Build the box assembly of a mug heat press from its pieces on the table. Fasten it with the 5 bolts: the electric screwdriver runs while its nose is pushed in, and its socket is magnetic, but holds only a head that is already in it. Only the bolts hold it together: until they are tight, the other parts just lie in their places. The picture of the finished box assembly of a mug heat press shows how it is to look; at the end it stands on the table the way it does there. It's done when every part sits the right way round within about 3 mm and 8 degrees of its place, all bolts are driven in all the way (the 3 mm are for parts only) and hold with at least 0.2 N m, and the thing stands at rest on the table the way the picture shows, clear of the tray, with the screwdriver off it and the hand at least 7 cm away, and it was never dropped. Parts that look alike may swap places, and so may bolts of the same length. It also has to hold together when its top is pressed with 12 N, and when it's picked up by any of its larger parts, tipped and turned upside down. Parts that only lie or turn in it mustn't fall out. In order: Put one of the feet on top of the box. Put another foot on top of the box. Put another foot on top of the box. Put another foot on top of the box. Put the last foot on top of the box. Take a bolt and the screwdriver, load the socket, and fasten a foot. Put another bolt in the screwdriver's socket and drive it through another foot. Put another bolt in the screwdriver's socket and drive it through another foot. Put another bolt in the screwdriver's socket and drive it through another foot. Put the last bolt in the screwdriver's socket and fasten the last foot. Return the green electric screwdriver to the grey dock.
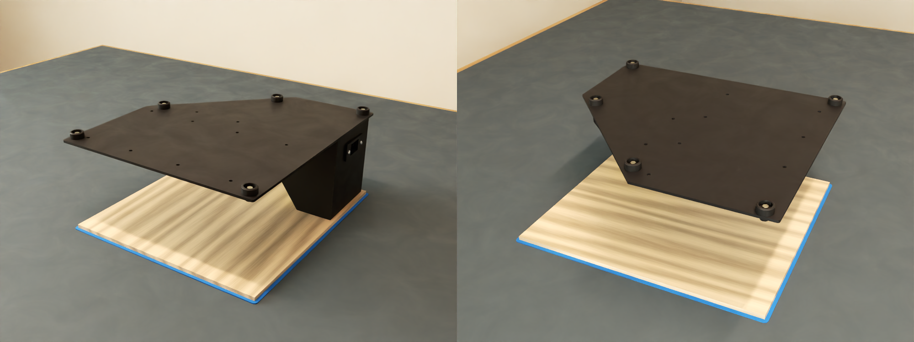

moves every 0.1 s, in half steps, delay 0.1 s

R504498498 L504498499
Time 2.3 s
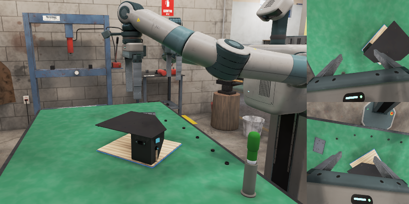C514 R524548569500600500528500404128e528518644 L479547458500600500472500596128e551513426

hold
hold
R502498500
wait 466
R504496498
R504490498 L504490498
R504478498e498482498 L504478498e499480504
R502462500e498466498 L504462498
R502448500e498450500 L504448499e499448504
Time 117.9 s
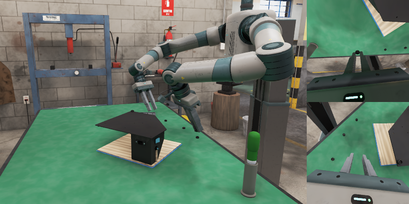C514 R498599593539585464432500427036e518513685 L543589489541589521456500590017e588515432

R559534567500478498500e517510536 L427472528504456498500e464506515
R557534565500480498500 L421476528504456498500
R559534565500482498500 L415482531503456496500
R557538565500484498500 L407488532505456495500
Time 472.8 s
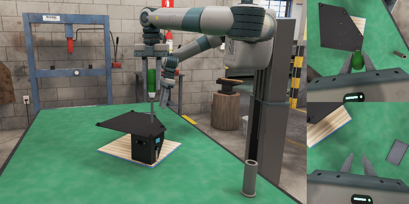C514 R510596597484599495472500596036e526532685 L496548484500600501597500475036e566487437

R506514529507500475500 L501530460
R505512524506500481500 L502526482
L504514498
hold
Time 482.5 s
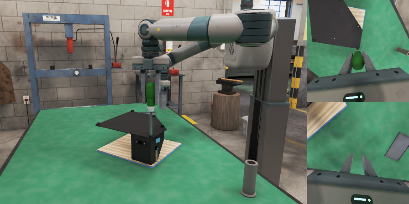C514 R511599602500600500472500596036e525531686 L495559475500600501597500475036e571491435

L502506502
hold
hold
hold
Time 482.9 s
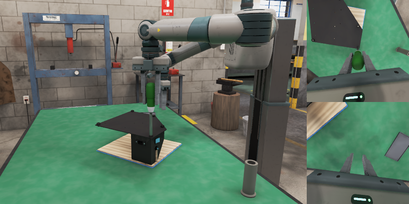C514 R511599602500600500472500596036e525531685 L495559475500600501597500476036e571491435

L502504502
hold
hold
L502504502
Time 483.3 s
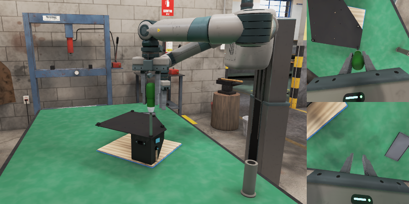C514 R511599602500600500472500596036e525531685 L495559475500600501597500476036e571491435

hold
hold
L502504502
hold
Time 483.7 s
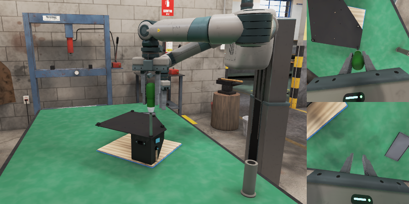C514 R511599602500600500472500596036e525531685 L495559475500600501597500476036e571491435

hold
L502504502
hold
hold
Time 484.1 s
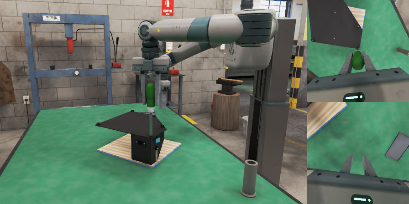C514 R511599602500600500472500596036e525531685 L495559475500600501597500476036e571491435

L502504504
hold
hold
L502504502
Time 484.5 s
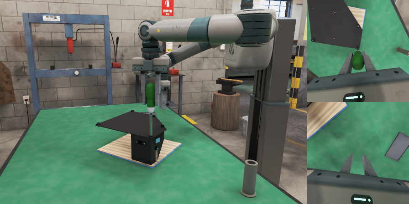C514 R511599602500600500472500596036e525531685 L495559475500600500597500476036e571492435

hold
L502506502
hold
hold
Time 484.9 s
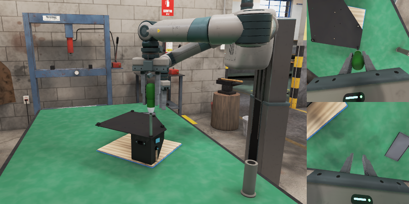C514 R511599602500600500472500596036e525531685 L495560475500600501597500476036e571492435

hold
hold
hold
hold
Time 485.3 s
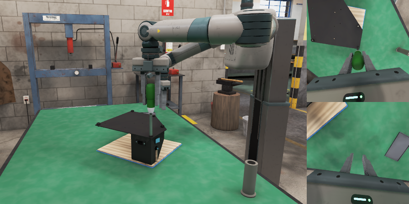C514 R511599602500600500472500596036e525531685 L495560475500600501597500476036e571492435

L502504502
hold
hold
hold
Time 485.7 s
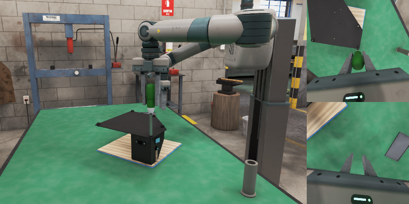C514 R511599602500600500472500596036e525531685 L495560475500600501597500476036e571492435

L502506502
hold
hold
hold
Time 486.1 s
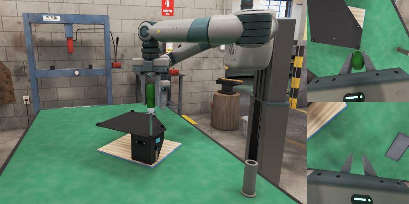C514 R511599602500600500472500596036e525531685 L495560475500600501597500476036e571492435

hold
hold
hold
hold
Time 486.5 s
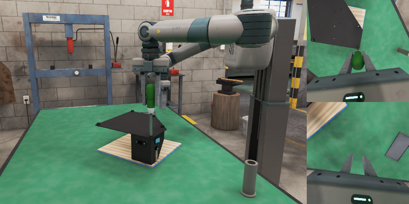C514 R511599602500600500472500596036e525531685 L495560475500600501597500476036e571492435

hold
L500502502
L502500502
L502498502
L502496502
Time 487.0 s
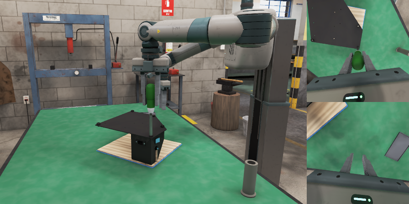C514 R511599602500600500472500596036e525531685 L495560475500600501597500476036e570492435

L502496502
hold
hold
hold
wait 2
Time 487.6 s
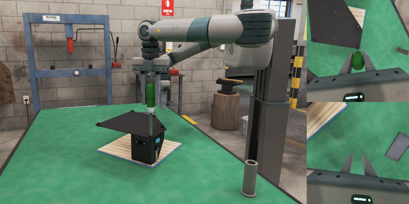C514 R511599602500600500472500596036e525531686 L495559475500600501597500476036e571492435

hold
hold
hold
hold
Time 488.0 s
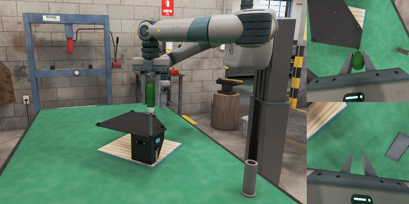C514 R511599602500600500472500596036e525531686 L495559475500600501597500476036e571492435

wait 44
L502490502
L502472502
L514454496498498500500
L542440480498496500500
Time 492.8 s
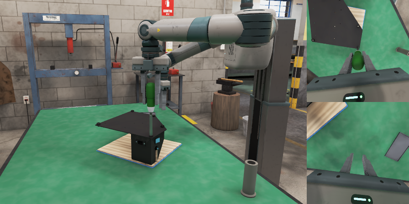C514 R511599601500600500472500596036e525531686 L495559474500600501597500475036e571491435

L572450464498492500500
L595468451500488500500
L604484446500484500500
L608494444500480500500
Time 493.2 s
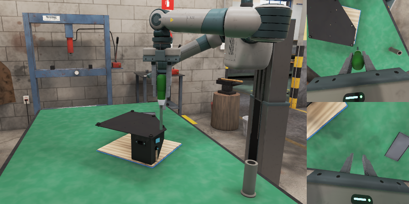C514 R511599602500600500472500596036e525531686 L507550468500600500598500481036e581488430

L608498444500478498500
L606500444500478498500
L606500444500476498500
L608500444500476500500
